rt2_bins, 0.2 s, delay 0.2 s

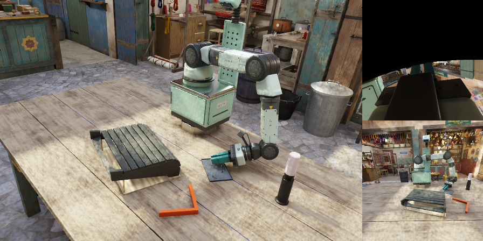R 208 278 34, 61 -72 -34, 77 64 0, 12. Camera 998 838 713, -63 -62 -47, -71 70 5

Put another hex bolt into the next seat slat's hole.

0 128 129 125 128 128 128 221
